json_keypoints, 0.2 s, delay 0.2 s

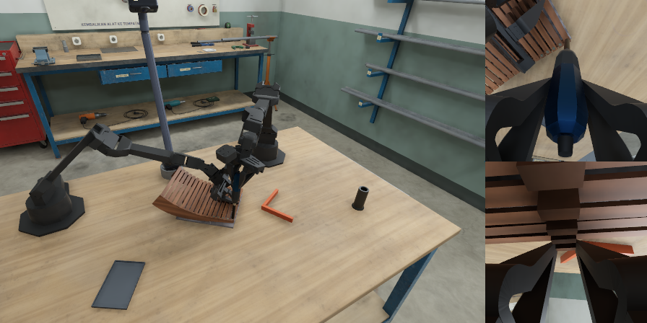R 348 147 51, 45 54 -71, -77 64 0, 17. L 423 101 198, 3 -26 -96, 96 28 -4, 27. Camera 1048 -253 751, -72 43 -54, 49 87 4
{"right": {"points": [294.1, 82.8, 136.4, 362.6, 135.7, 51.2, 334.3, 159.3, 51.1]}, "left": {"points": [419.3, 132.8, 314.0, 446.0, 107.9, 197.3, 400.6, 94.7, 199.3]}}

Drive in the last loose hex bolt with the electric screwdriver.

{"right": {"points": [294.0, 82.8, 136.3, 358.7, 139.0, 51.2, 338.0, 156.2, 51.1]}, "left": {"points": [419.0, 132.7, 314.1, 441.1, 106.6, 197.5, 405.2, 96.2, 199.0]}}
